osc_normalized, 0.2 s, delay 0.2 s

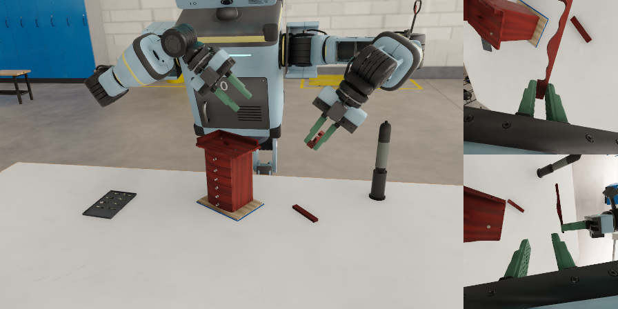R 471 105 336, 0 71 -71, 0 71 71, 35. L 530 287 255, 0 -56 -83, 25 80 -54, 16. Base. Camera 1378 272 575, -90 -19 -38, -20 98 -4

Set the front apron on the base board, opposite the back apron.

[0.000, 0.000, 0.000, 0.000, 0.000, 0.000, 0.36, 0.005, -0.261, 0.105, -0.092, 0.070, 0.088, 1.00, 0.000, 0.000, 0.000]
